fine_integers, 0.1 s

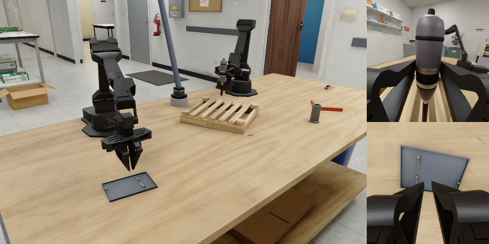R 519 -609 64, 3 -2 -100, 4 -100 2, 12. L 203 131 203, 40 -91 13, -92 -40 0, 35. Camera 1199 -960 512, -71 59 -37, 64 77 0
51893,-60882,6410,31218,691,530,1232,20294,13139,20307,13955,-9085,15808,3478

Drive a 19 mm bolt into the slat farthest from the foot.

51014,-64891,5380,30391,-818,49,1232,20292,13138,20306,13963,-9075,15822,2478
